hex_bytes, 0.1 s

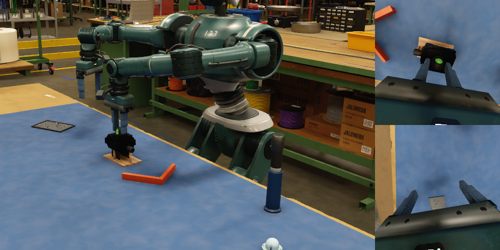R -354 438 1805, 0 100 0, -37 0 -93, 104. L -217 509 1583, 0 100 0, -67 0 74, 37. Base. Camera 1377, 1 30 96, 100 -2 0

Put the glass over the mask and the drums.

8008008008008008000E98037BF7687FE800810A97800800800
